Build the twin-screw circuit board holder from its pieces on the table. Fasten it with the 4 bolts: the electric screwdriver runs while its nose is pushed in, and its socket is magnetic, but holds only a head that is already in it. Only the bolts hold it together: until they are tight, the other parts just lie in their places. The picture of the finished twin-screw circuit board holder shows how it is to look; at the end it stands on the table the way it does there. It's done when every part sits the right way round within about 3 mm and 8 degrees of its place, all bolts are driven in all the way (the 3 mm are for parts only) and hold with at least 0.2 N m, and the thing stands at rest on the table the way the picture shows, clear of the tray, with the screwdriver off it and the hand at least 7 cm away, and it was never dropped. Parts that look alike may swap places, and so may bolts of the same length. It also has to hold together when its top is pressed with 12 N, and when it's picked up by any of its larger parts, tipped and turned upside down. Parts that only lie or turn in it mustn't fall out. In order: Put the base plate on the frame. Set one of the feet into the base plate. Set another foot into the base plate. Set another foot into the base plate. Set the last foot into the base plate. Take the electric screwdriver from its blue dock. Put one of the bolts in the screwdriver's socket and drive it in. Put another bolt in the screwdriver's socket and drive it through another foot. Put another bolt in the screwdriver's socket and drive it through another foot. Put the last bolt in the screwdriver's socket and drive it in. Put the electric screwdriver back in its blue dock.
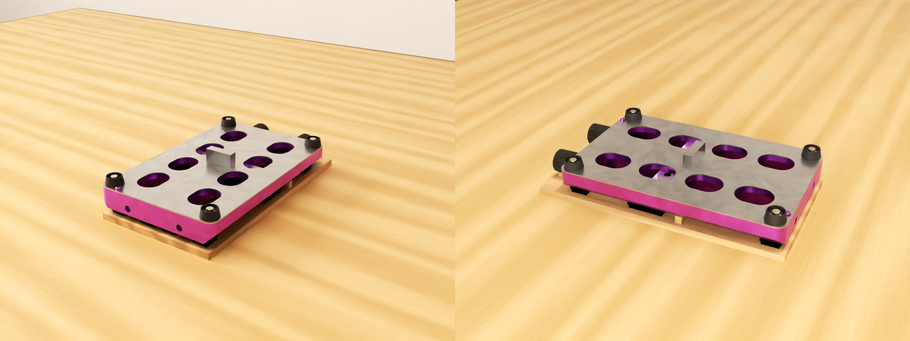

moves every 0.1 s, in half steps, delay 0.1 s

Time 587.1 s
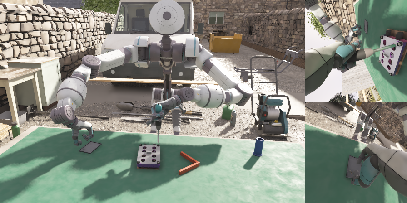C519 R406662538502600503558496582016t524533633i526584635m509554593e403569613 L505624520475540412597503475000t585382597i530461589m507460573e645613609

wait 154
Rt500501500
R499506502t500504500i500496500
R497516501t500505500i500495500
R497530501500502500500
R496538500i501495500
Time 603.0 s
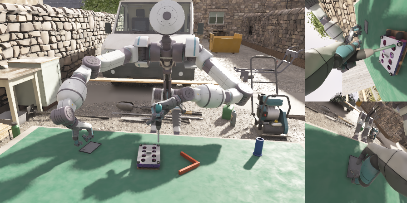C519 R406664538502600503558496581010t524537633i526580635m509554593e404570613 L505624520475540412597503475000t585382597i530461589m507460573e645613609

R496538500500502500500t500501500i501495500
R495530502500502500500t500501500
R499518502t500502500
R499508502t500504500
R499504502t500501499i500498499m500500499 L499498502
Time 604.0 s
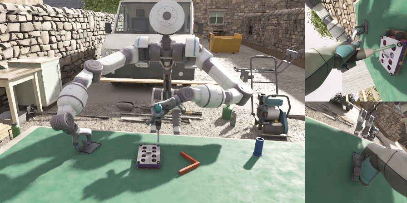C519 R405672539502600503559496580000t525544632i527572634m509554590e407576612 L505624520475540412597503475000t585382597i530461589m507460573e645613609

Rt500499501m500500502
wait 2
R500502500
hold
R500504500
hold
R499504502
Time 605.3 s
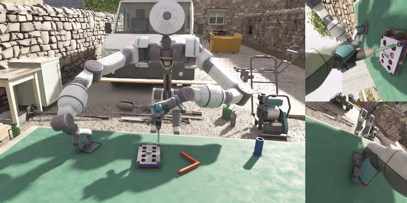C519 R405672539502600503559496580002t524542633i527574635m509554593e407577612 L505624520475540412597503475000t585382597i530461589m507460573e645613609

hold
hold
hold
hold
Rt499500500
hold
hold
hold
Rt500499500
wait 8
Rt501498500i500501500
R500494500t500494500i499505500
R500488500t501489501i499508500
R503480499t500490501i499508500
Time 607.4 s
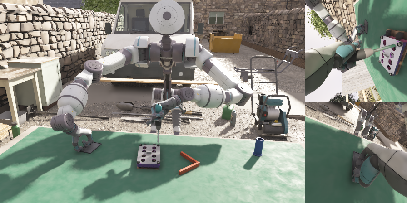C519 R405672539502600503559496580007t524538633i526578635m509554593e407576612 L505624520475540412597503475000t585382597i530461589m507460573e645613609

R505476498t500496500
R508468490
R512464485
R513466482
R512474485
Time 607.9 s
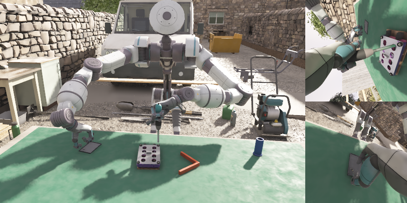C519 R406665536502600503559496580016t524532633i526584635m509554593e406573611 L505624520475540412597503475000t585382597i530461589m507460573e645613609

R506484489
R505490493
hold
hold
hold
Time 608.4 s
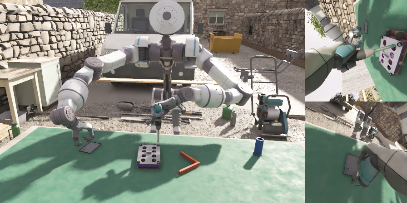C519 R408662534502600503559496580016t524532633i526584635m509554593e408572610 L505624520475540412597503475000t585382597i530461589m507460573e645613609

hold
hold
R500498500
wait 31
R498506506t500504500i500496500
R494512511500496500500t500505500i500495500
R489524517500494500500i501495500
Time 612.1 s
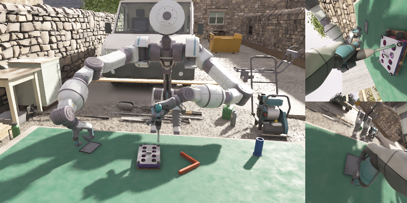C519 R408662535502600503559496581013t524534633i526582635m509554593e408571610 L505624520475540412597503475000t585382597i530461589m507460573e645613609

R489530519498492499500i501495500
R489534519500492500500t500501500i501495500
R491530514500492500500t500501500
R495524507500494500500t500502500i500498500
R497514503t500503500
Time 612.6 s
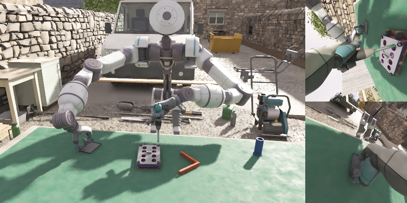C519 R405669539502600503554496584006t524538633i527575635m509554593e406574612 L505624520475540412597503475000t585382597i530461589m507460573e645613609

R497506501499498502500t500500499
Rt500502499i500497499m500500498
Rt501505498i501494498m500499496
Rt501507498i501494497
Rt500501501i500503501m499501502
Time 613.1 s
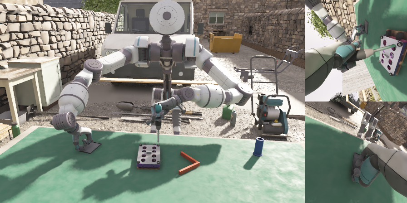C519 R404671539501600503553497585000t525543632i527570634m509553590e406575612 L505624520475540412597503475000t585382597i530461589m507460573e645613609

Rt499498502i499505502m500500503
Rm500501503
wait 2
R502502501
R502506501
R500506500
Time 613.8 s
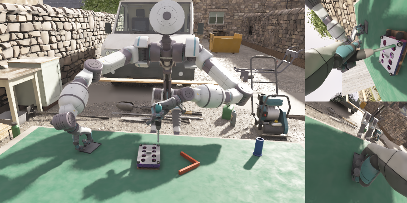C519 R404671539501600503553497585002t524542633i527574635m509554593e406575612 L505624520475540412597503475000t585382597i530461589m507460573e645613609

R499506502
R499504502
R499506502
R500504500
R500504500
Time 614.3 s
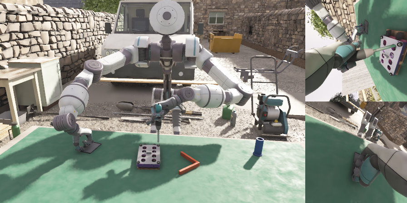C519 R405672539501600503553497585002t524542633i527574635m509554593e407576612 L505624520475540412597503475000t585382597i530461589m507460573e645613609

R500500500
hold
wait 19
Rt500504500i500497500
Rt500506500i500495500
Ri501495500
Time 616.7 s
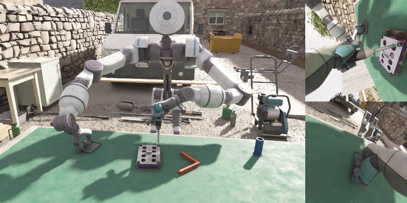C519 R405673539501600503553497585000t524543633i527574635m509554593e407576611 L505624520475540412597503475000t585382597i530461589m507460573e645613609

Rt500504500i501495500
Rt500503500i501495500
Rt500503500
Rt500501499i500499499
R500502500t500503498i500497498m500500496
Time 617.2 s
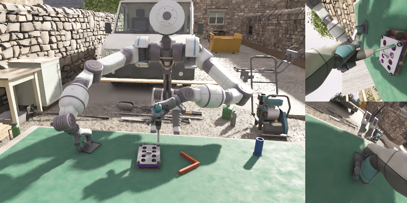C519 R405673539501600503553497585000t524549634i528566636m509554593e407576611 L505624520475540412597503475000t585382597i530461589m507460573e645613609

hold
Rm500500496
Rm500500496
Rm500500496
Rm500500496
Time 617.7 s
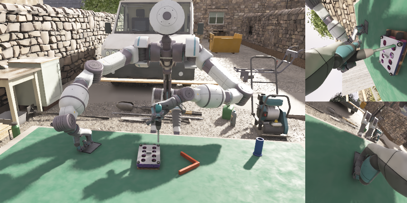C519 R405673539501600503553497585000t524550633i528566635m509554587e407577611 L505624520475540412597503475000t585382597i530461589m507460573e645613609

Rm500500496
hold
Rm500501498e494524511
hold
hold
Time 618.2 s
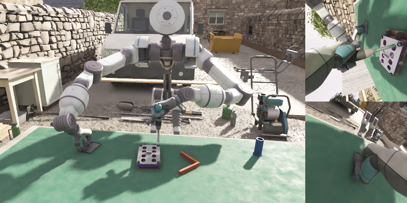C519 R405673539501600503553497585000t524550633i528566635m509555582e407578612 L505624520475540412597503475000t585382597i530461589m507460573e645613609

hold
hold
hold
hold
hold
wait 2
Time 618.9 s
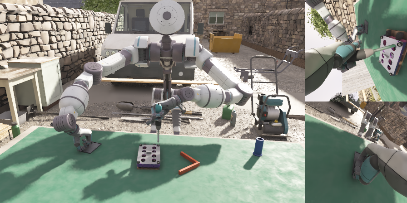C519 R405673539501600503553497585000t524550633i528566635m509555582e406580613 L505624520475540412597503475000t585382597i530461589m507460573e645613609

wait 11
Rt501502499
hold
hold
hold
hold
hold
R504492500 L496494499
R511484498499500497500 L493490495
R521472495495502496500 L487484489
R530466494492504493500 L484482485
R536464494487506489500 L477478481
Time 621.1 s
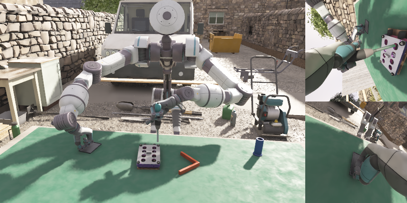C519 R407670538502600502553497585000t524550633i528566635m509555582e405578614 L504623519475540412597503475000t585382597i530461589m507460573e644612607

R541466494483508483500 L472474479
R545466493478510479500 L464472471501502498500
R548466492475512476500 L458472469501504496500
R550470493472514472500 L455470466500504496500
R550474493472514472500 L453470465500504496500
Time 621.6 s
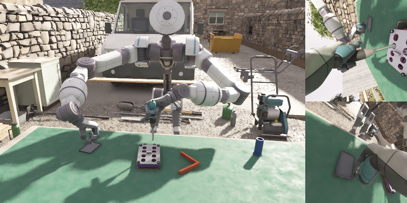C519 R418662536515598486559503581000t524550633i528566635m509555582e393573623 L496617513475540412596502473000t585382597i530461589m507460573e636608600

R547478494472512472500 L455470466500504496500
R545478493472512472500 L454472468501506498500
R544482495473512470500e458512555 L456474469501506498500
R546484496473514470500 L454472470500506496500
R544486495473514470500 L453470472500508496500
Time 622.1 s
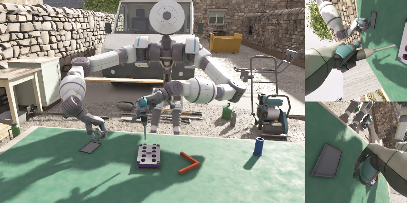C519 R431655533532587462568507573000t524550633i528566635m509555582e382574636 L485610504472539412595499469000t585382597i530461589m507460573e625601591

R544484497473512470500 L452466474500508496500
R545488500473512470500 L453470478501508496500
R548488499473512470500 L450470479501510496500
R549490495473514470500 L446468484501512498500
R550490493473514470500 L446466490503514499500
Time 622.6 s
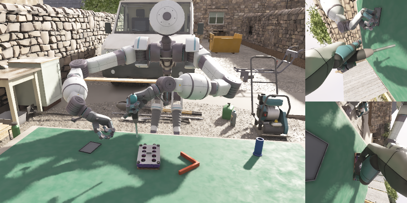C519 R442652531544569442577506564000t524550633i528566635m509555582e375580647 L474604498468539414593496464000t585382597i530461589m507460573e614591583

R552492494473514470500 L448470502504516500500
R553490494473514470500 L451470511504518501500e469470486
R557490496474514471500 L462478528504518506500
R555488495474514471500 L474484541505518508500
R553490494476514474500 L490494550506514507500
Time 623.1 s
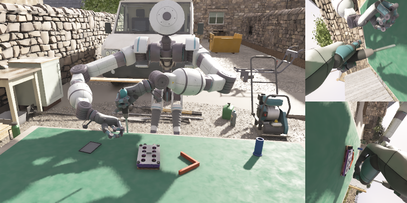C519 R456647528549540423585498553000t524550633i528565635m509555582e374592656 L459596499455540420587498451000t585382597i530461589m507460573e605584579

R551490496478514474500t500503499 L501498548504510506500e522512510
R546488496482512478500 L505502543503508503500
R542488497485508484500 L506506534
R529492496491506490500 L504508523502502501500
R520494497494502493500 L502504511
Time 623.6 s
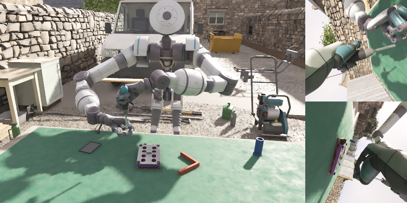C519 R468643526546518413589490545000t524550633i528565635m509555582e377605660 L458596510447539425582503443000t585382597i530461589m507460573e609587581

hold
L499498502
hold
hold
hold
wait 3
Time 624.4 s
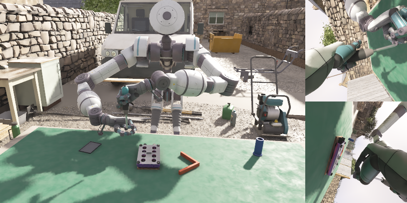C519 R471642526546515412589489545000t524550633i528565635m509555582e378607660 L458597512447539425582503443000t585382597i530461589m507460573e610588581

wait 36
Rt500503498
hold
hold
Ri500498500
hold
hold
hold
hold
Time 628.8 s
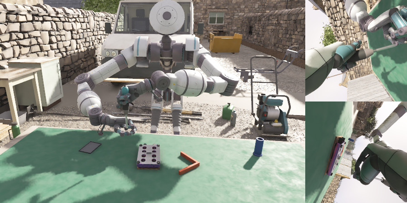C519 R471642526546515412589489545000t524550633i528565635m509555582e378607660 L458597512447539425582503443000t585382597i530461589m507460573e610588581

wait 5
L502500501
L506504502
L509510504
L512514507
L512516507
L511518506
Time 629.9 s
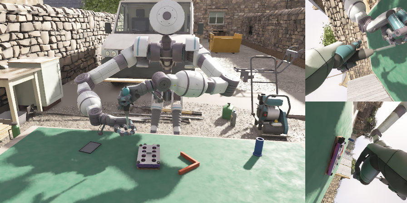C519 R471642526546515412589489545000t524550633i528565635m509555582e378607660 L460599512447539425582503443000t585382597i530461589m507460573e611589582

L507516505
L504514501
L502508501
L500506500
L499504502
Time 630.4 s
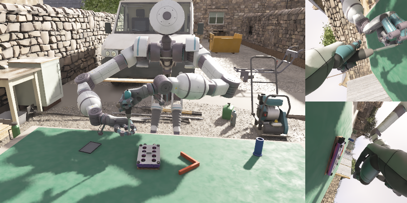C519 R471642526546515412589489545000t524550633i528565635m509555582e378607660 L461603513447539425582503443000t585382597i530461589m507460573e613592583

L499504502
L499504502
L500506500
L500508500e501498498
L500508500
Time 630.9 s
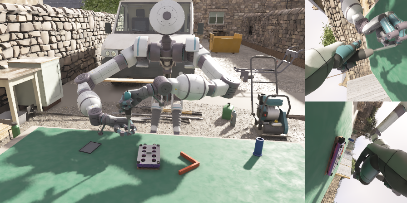C519 R471642526546515412589489545000t524550633i528565635m509555582e378608660 L461604513447539425582503443000t585382597i530461589m507460573e613592583

L500508500
L500508500
L500512500
L500512500
L500512500
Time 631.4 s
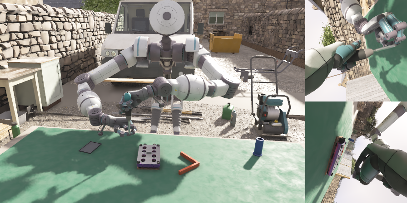C519 R471642526546515412589489545000t525550633i528565636m509555582e378608660 L461606513447540425582503443000t585382597i530461589m507460573e613592583

Rt499503499i501497498 L502512501
L502512501
R500496500498500499500
R500496500494500500500i500497498 L499510502
R500496500490500498500t498503498
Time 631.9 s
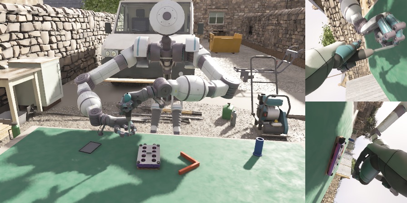C519 R471643526546514412589489545000t527549633i528566636m509555582e378608660 L461607512447540425582503443000t585382597i530461589m507460573e613593583

R498496499488500498500e507512505
R501498498486500497500
R501496498486500497500
R502500501490500498500 L502510501
R499496497494502500500
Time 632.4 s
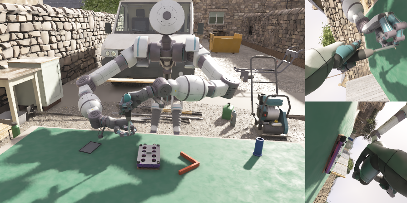C519 R471642526546504411588492546000t526549633i528566636m509555582e380613662 L461607513447540425582503443000t585382597i530461589m507460573e612593583

hold
R500496500 L501504503
L501500503
L501494503
L501492503
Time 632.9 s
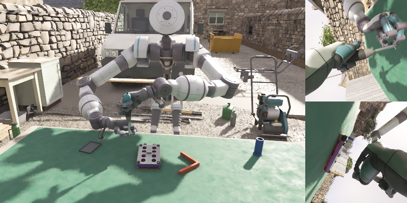C519 R471642526546501411589493545000t526549633i528566636m509555582e381614662 L461607512447540425582503443000t585382597i530461589m507460573e612593583

L501490503
L502492501
L502492501
L502494501
hold
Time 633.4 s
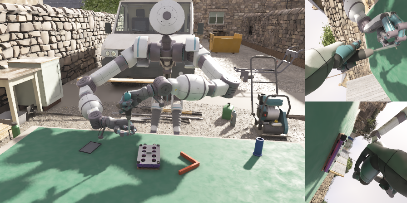C519 R471642525546501411589493545000t525549633i528566636m509555582e381614662 L461605513447539425582503443000t585382597i530461589m507460573e613592583

L500496500
hold
L499496502
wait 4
Ri501497498
Rt501504498
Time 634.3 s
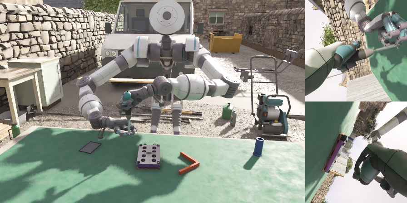C519 R471642525546502411589493545000t525549633i528566636m509555582e381614662 L461604513447539425582503443000t585382597i530461589m507460573e613592583

hold
hold
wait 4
L500496500
L500494500
R499498502502500501500 L500490500
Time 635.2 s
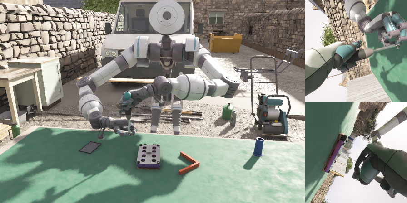C519 R471642526546502411589493545000t525549633i528567636m509555582e381614662 L461604513447539425582503443000t585382597i530461589m507460573e613592583

R499498502504498501500 L501490503
R497498501506498500500 L501488503
R500500500506500500500 L501486503
R500498500506500500500 L498484499
R502498501506500502500 L496482499
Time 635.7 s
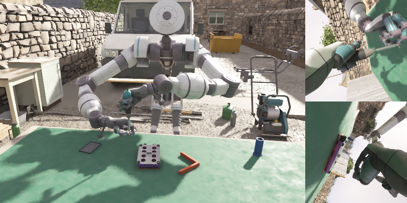C519 R470642526546505411589491546000t525549633i528567636m509555582e380612662 L461602513447539425582503443000t585382597i530461589m507460573e613591583

R500498500507500503500 L493482497
R500498500508500501500 L491484496
R500498500508500501500 L491488496
R502498501508500501500 L493490497
L494490498
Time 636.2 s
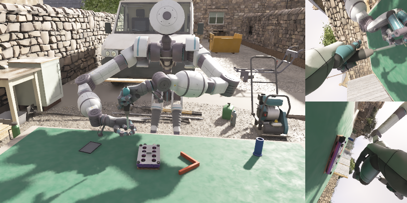C519 R470642526546510412589490545000t525549633i528567636m509555582e379609661 L460599512447539425582503443000t585382597i530461589m507460573e611589582

R499498502504498501500 L496492499e496490494
R499500502 L496494499
R500500500502500501500
hold
hold
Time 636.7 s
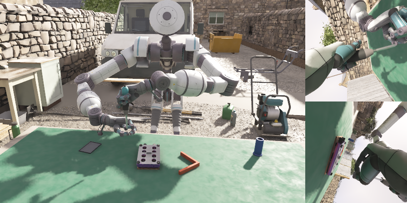C519 R470642526546514412589489545000t525549633i528567636m509555582e378608660 L458597511447539425582503443000t585382597i530461589m507460573e610588581

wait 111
R499500502
R495500509
R487498517
R482498525505504498500
R481500529509506493500
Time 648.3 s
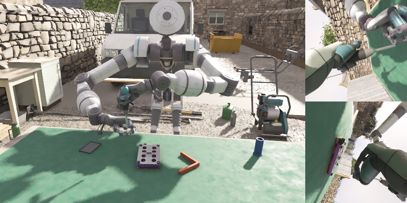C519 R469642528546514412589489544000t525549633i528567636m509555582e377607662 L458597511447539425582503443000t585382597i530461589m507460573e610588581

R482502530514510490500
R481502527519514488500
R481500523523518485500
R477502521525520484500
R478504519525522484500
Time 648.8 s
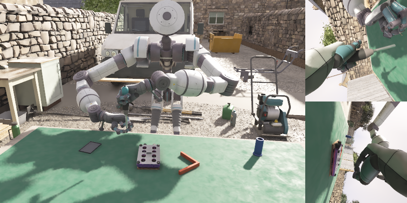C519 R464643534537525411591474531000t525549633i528567636m509555582e373605670 L458597511447539425582503443000t585382597i530461589m507460573e610588581

R478502518527522485500
R481506516528522483500
R481502512526522482500
R481506510526522482500
R478502509526522482500
